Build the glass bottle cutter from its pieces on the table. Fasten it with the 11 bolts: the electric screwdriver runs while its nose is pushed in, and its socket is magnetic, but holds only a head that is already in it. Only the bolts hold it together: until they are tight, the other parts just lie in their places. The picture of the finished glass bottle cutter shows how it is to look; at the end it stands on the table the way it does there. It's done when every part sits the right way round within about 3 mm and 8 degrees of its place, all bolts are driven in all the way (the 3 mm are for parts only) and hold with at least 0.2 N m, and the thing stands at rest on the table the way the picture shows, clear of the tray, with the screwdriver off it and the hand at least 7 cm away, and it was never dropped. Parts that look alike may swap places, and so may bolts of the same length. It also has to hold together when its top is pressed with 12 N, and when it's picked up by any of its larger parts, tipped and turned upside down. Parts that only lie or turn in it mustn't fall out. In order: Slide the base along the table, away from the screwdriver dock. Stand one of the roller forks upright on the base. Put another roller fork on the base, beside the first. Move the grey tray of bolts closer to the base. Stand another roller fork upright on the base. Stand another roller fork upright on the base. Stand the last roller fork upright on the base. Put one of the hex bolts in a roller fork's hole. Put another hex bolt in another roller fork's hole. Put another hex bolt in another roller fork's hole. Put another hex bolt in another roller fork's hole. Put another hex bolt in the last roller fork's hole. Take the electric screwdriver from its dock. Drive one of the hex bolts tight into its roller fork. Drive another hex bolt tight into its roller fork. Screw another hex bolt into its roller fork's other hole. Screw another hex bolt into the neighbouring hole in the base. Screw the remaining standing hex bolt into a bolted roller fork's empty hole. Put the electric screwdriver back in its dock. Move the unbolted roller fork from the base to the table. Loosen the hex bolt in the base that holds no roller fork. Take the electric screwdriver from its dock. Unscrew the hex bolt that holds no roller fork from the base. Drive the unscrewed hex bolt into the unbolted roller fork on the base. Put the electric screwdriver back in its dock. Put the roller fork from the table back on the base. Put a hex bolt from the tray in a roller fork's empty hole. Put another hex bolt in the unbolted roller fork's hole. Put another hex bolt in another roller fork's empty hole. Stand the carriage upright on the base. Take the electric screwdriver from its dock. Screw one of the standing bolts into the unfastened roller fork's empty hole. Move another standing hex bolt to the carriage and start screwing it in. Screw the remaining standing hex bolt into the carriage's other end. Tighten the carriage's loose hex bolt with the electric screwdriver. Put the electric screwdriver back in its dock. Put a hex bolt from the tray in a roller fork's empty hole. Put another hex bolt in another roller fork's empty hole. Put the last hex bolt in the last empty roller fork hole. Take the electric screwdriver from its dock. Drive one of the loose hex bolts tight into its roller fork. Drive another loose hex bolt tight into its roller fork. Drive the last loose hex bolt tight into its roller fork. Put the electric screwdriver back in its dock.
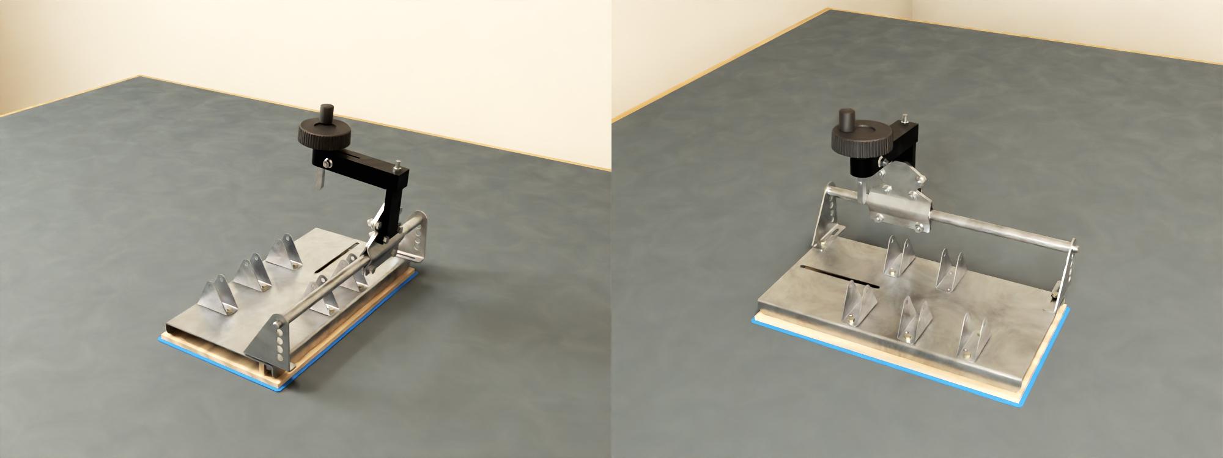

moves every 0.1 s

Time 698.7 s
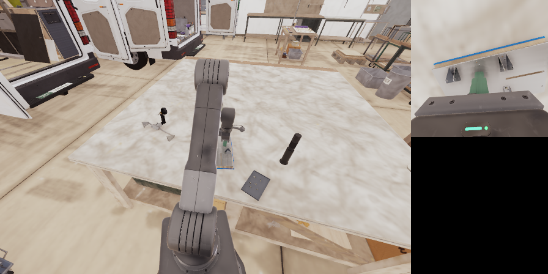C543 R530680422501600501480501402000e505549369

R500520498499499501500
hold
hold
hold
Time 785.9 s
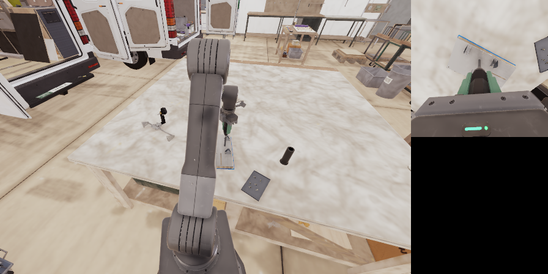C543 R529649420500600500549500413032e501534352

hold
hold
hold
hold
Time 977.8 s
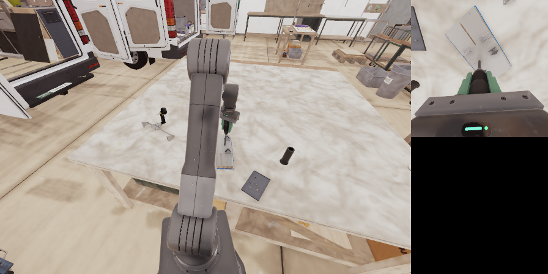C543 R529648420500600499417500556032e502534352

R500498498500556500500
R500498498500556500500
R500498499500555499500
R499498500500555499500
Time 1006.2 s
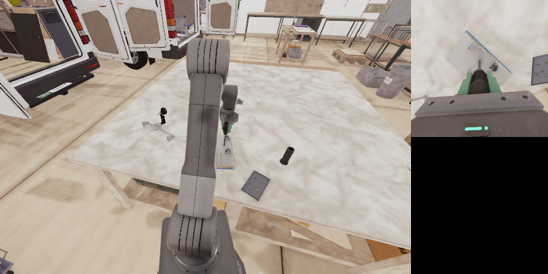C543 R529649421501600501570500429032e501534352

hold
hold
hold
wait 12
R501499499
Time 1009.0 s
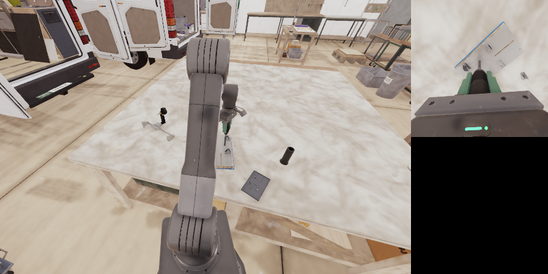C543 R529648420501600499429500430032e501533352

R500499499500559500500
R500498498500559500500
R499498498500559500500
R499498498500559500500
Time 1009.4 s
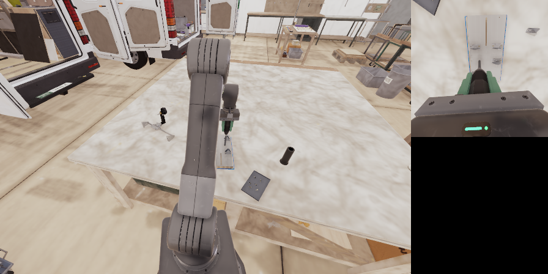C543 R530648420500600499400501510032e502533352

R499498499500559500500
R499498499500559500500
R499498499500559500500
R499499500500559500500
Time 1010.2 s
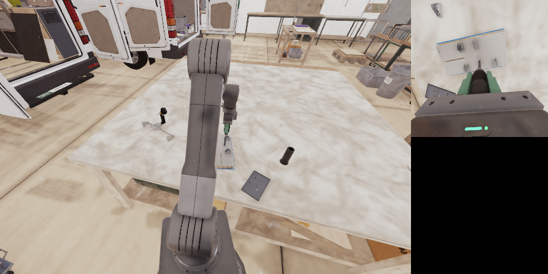C543 R529648420499600500527501596032e502533352

R499498500500559499500
R499498500500559500500
R500498500500558500500
R500499499500542499500
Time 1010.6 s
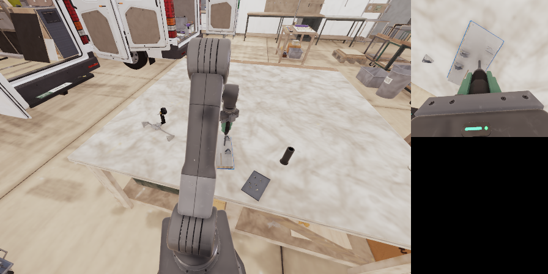C543 R529648421499600500586501551032e502533352

R500500499500518499500
R499500500501504500500
hold
R499499499500500500500
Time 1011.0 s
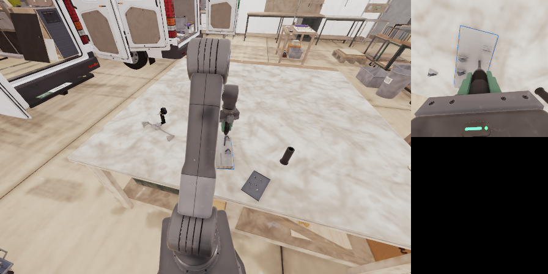C543 R529648421500600501597500526032e502533352

R499498498
R500498497
hold
hold
R500498500
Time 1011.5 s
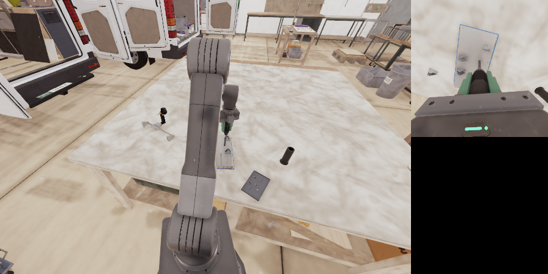C543 R529648420500600501597500526032e502533352

hold
R500499499
R499500499500483500500
R499500499500459500500
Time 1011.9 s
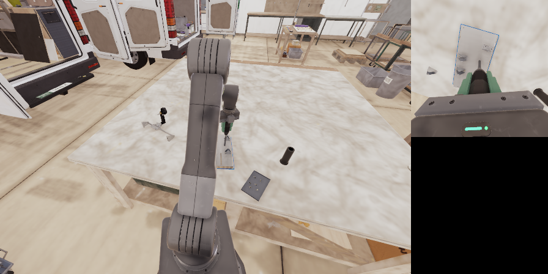C543 R529648421500600501594500535032e502534352

R499500499500445500500
R499501498501442500500
R499501498501441500500
R499500499500441500500
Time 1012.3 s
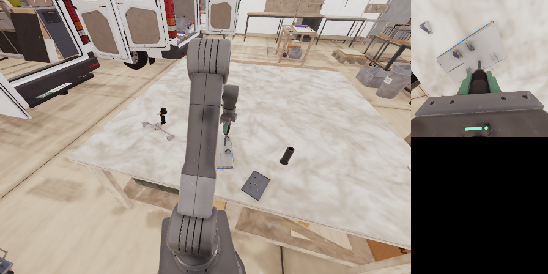C543 R529649420500600500547500588032e502534352

R499500500500441500500
R499500499500441501500
R500500499500441501500
R500501498500441500500
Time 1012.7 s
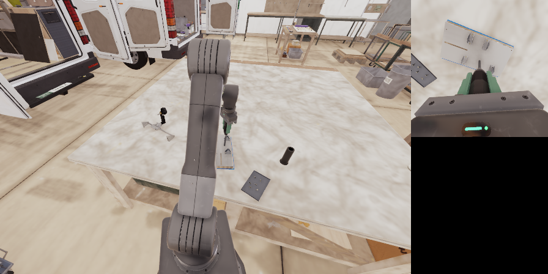C543 R529648420499600499463500593032e502534352

R500501499500441500500
R500500499500441500500
R500500499500441501500
R500500499501440501500
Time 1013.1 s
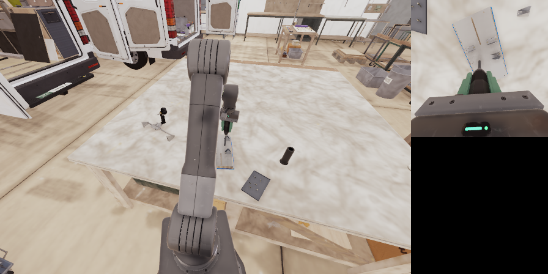C543 R529648420500600498402500520032e502534353

R500501499501440500500
R499501499501441500500
R499500500500441500500
R500500500500441500500
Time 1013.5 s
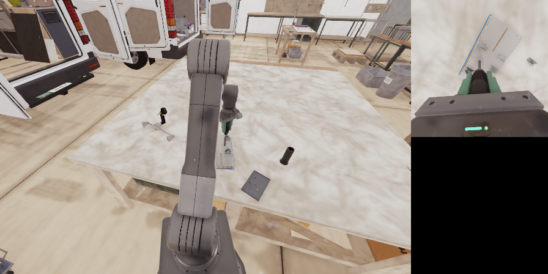C543 R529649421501600499422500438032e502534353

R500500499500441500500
R500500499501441500500
R499500499501441500500
R500500499501441500500
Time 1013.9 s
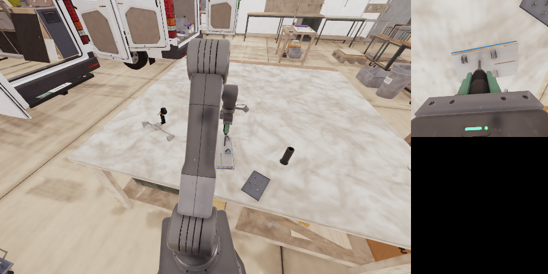C543 R529649421501600500497500400032e501534352

R500500500500441500500
R500500500500442500500
R499500500501458500500
R499500499501481500500
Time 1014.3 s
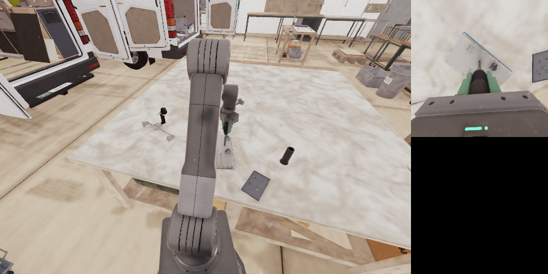C543 R529649421501600500568499427032e501534352

hold
hold
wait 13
R499499499
R499497499
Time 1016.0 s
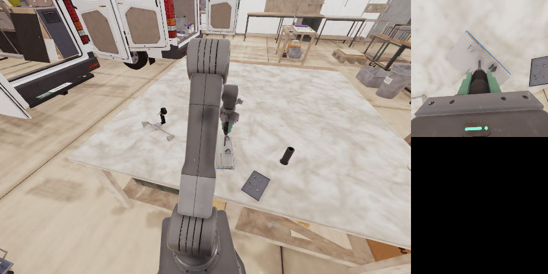C543 R529648421501600500571500430032e501534352

R499496500
R500495500500504500500
R500496499500524500500
R500498499500546500500
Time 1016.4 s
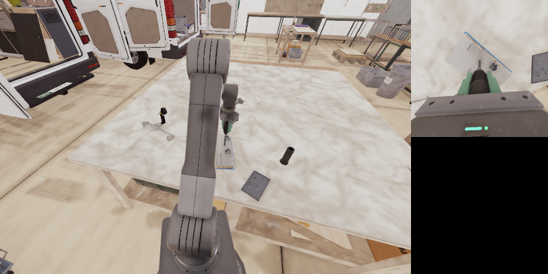C543 R529648421501600500560500420032e501533352

R500499498500557500500
R500499498500559499500
R500498498500559499500
R499498499500559500500
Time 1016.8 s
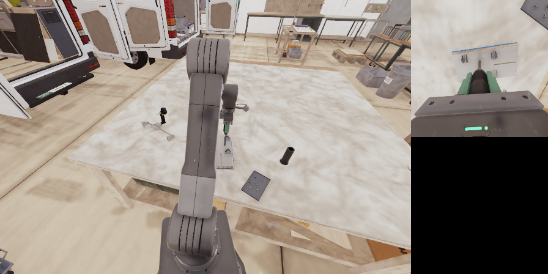C543 R529648420501600500479500402032e501533352

R499498499500559500500
R500498498500559500500
R499498498500559500500
R499498498500559500500
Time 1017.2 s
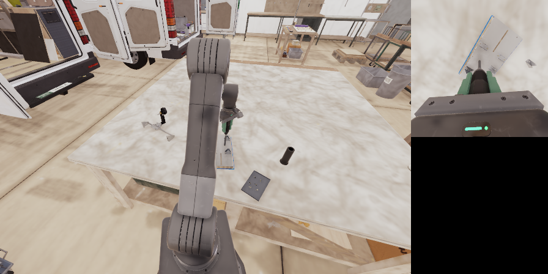C543 R530648420501600499412500453032e501533352

R499498499500559500500
R499498499500559500500
R500498499500559500500
R500498499500559500500
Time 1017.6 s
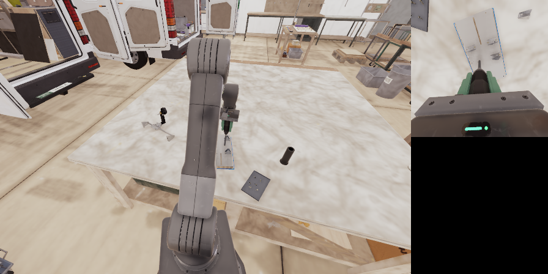C543 R529648420500600499407500537032e502533352

R499499499500559500500
R499499499500559499500
R499499499500559499500
R499498499500559500500
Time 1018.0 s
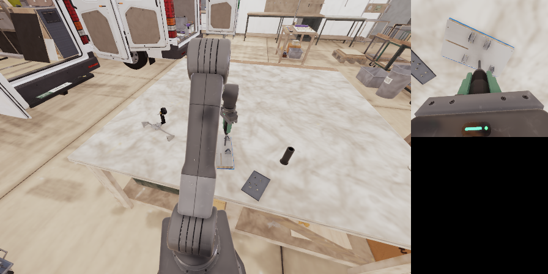C543 R529648420500600499469501595032e502534352

R499498499500559500500
R499497499500559500500
R499498499500559500500
R499498499501559499500
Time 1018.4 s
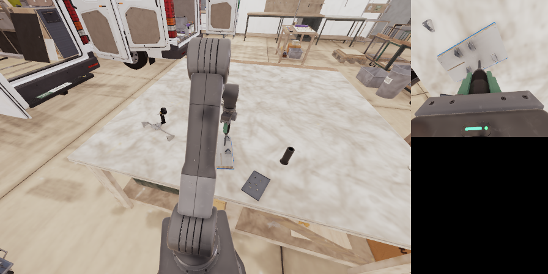C543 R529648420499600500553501585032e502533351

R500499500500559499500
R500499500500555500500
R500499500500535500500
R499499499500513500500
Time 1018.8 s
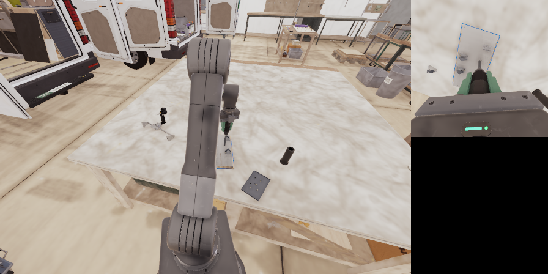C543 R529648420499600500595500531032e502533352

R499499499
hold
R499499499
hold
R500499499500501500500
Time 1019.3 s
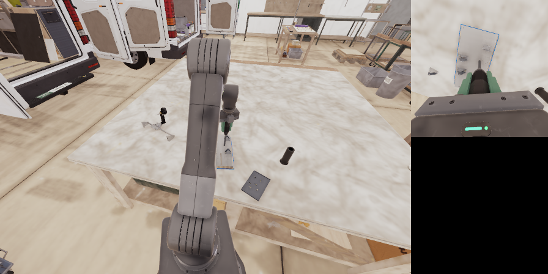C543 R529648420499600500596500527032e502534352

hold
hold
R500497499
R499498499
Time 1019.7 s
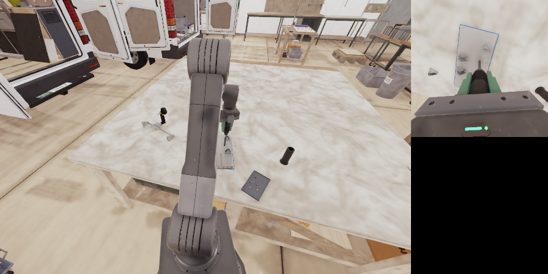C543 R529648420499600500597501526032e502534352

R499499499501496499500
R499499499501476500500
R499499499500454500500
R500499499500443500500
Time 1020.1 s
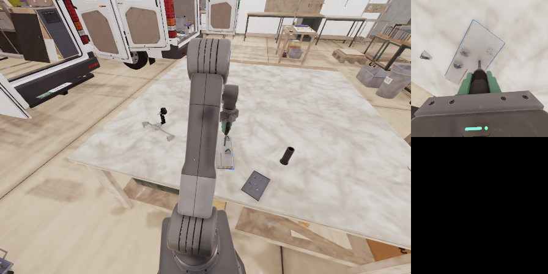C543 R529648421500600500576500565032e502534352

R499499498500441500500
R500499498500441500500
R500499498500441500500
R500499499500441500500
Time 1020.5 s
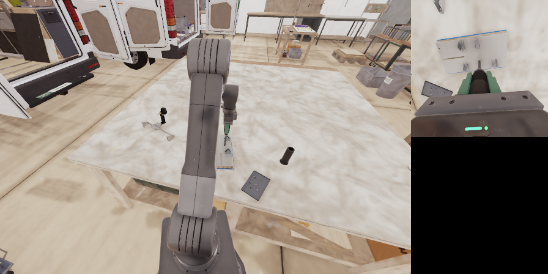C543 R529648420500600500499500600032e502534352

R500499500500441500500
R499499500500441500500
R499499499500441500500
R499499498500441501500
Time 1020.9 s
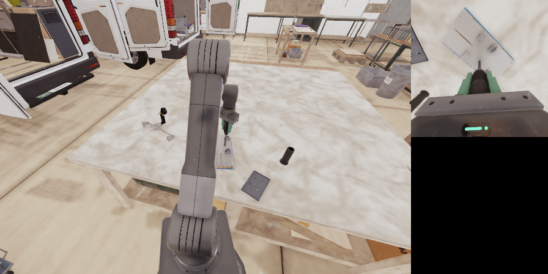C543 R529649420500600499423501563032e502534352

R500499498500441501500
R500499499500441501500
R499499499500441500500
R499499500500441500500
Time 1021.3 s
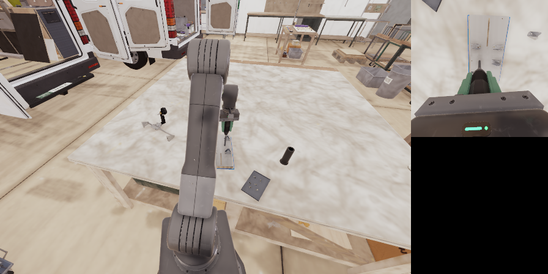C543 R529649420501600498400501492032e501534352

R499499499500440500500
R499499499500440501500
R500499499501441501500
R500498499500441501500
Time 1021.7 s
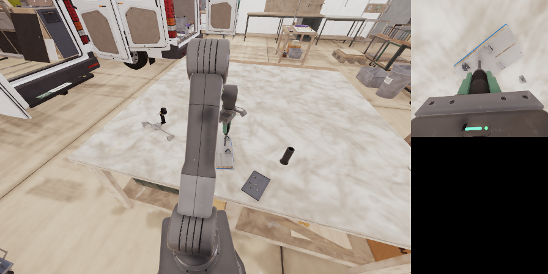C543 R530649420502600499451500413032e501534352

R500498500500441501500
R499498500500441501500
R499498499501441501500
R499498499501441501500
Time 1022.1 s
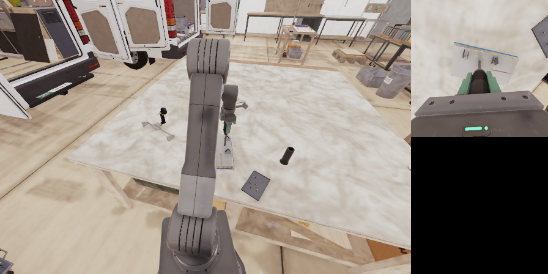C543 R530649420501600500536500407032e501534352

R499498499500445501500
R499498500500465500500
R499498499
hold
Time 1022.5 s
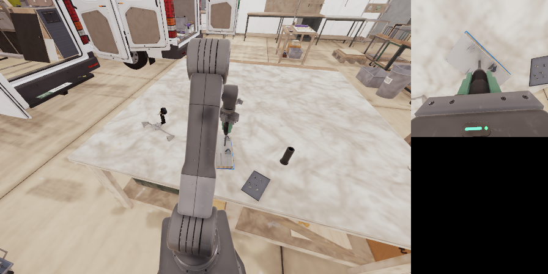C543 R529649421501600500571499429032e501534352

R499498499501500501500
hold
hold
hold
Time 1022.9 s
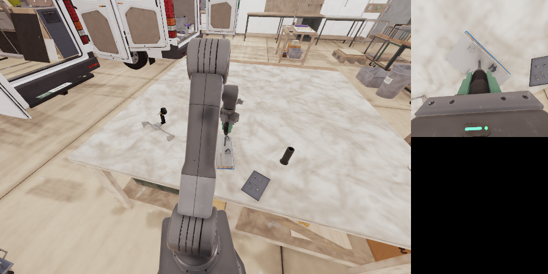C543 R529649421501600500571500429032e501534352

hold
hold
hold
hold
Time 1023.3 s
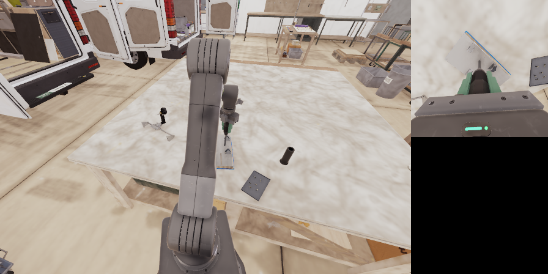C543 R529649421501600500571500429032e501534352

hold
hold
hold
hold
hold
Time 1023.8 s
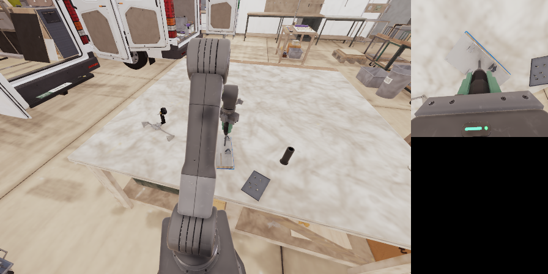C543 R529649421501600500571500429032e501534352

hold
hold
hold
hold
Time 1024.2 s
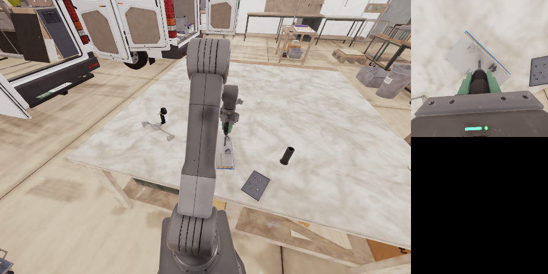C543 R529649421501600500571500429032e501534352

hold
hold
hold
hold
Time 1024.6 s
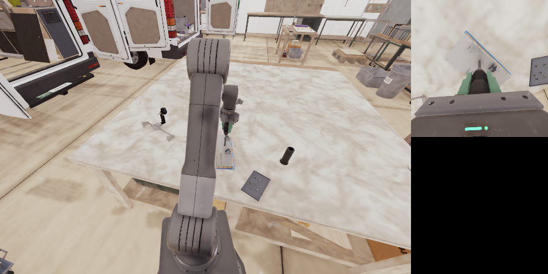C543 R529649421501600500571500429032e501534352

hold
hold
hold
hold
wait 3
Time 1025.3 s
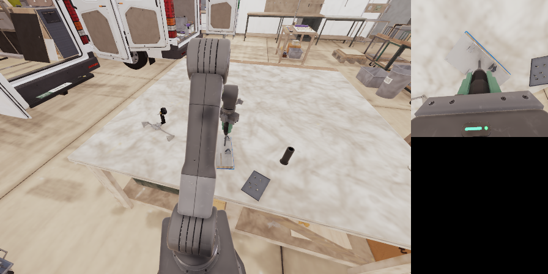C543 R529649421501600500571500429032e501534352

hold
hold
hold
hold
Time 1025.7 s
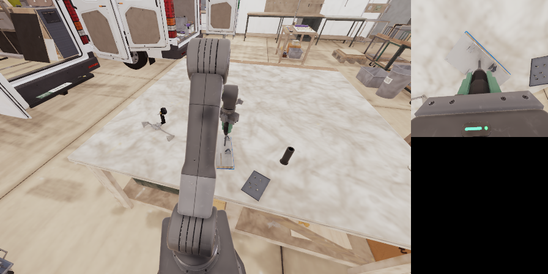C543 R529649421501600500571500429032e501534352

hold
hold
hold
hold
hold
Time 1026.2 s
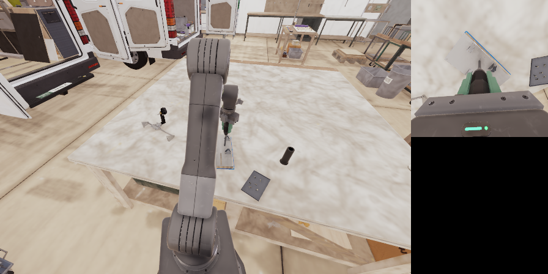C543 R529649421501600500571500429032e501534352

hold
hold
hold
hold
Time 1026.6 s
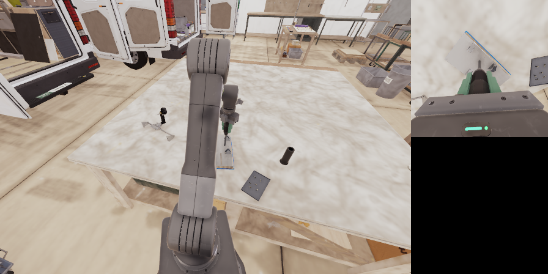C543 R529649421501600500571500429032e501534352

hold
hold
hold
hold
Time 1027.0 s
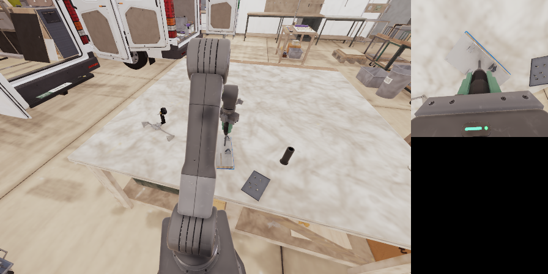C543 R529649421501600500571500429032e501534352

hold
hold
hold
hold
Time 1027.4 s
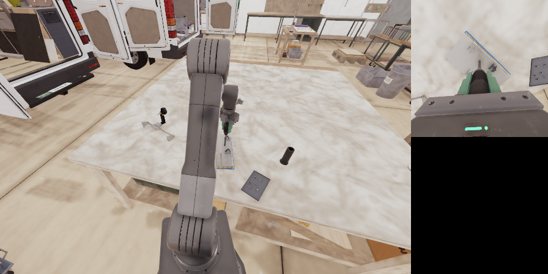C543 R529649421501600500571500429032e501534352

hold
R499499499500494501500
R498499499500486501500
R498500499500482500500
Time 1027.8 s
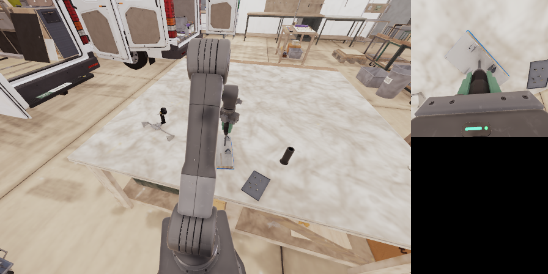C543 R529649421501600500577499436032e501534352

R498500499501481501500
R499500499501482501500
R499500499500483501500
R499500499500489501500
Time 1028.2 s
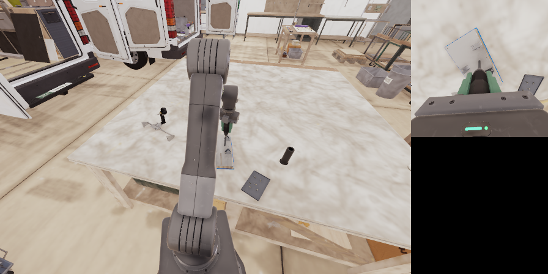C543 R529649421501600500591499459032e501534352

R499500499
hold
hold
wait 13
R499499499
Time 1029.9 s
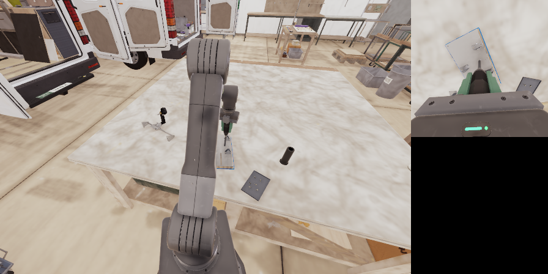C543 R529649421501600500593499462032e501534352

R498498500
R498497500
R499496500
R499495499501514501500
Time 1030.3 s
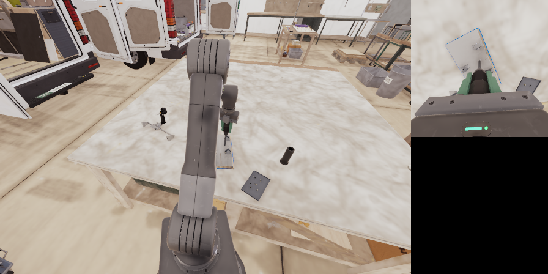C543 R529649421501600500593499462032e501534352

R499495499501537501500
R499496499501552501500
R500498499500556500500
R500499499500556500500
